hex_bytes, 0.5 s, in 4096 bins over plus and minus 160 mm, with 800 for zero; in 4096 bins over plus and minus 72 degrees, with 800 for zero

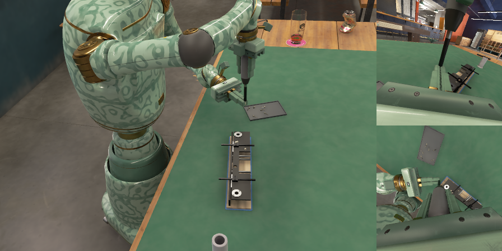R 140 605 1034, 0 100 0, 70 0 -72, 32. L 134 734 1042, 56 7 -83, -83 0 -56, 2. Base. Camera 856, -5 62 78, 100 9 0

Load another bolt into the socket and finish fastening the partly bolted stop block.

8028007B8800800800FDD800800800800800800FEC800800800
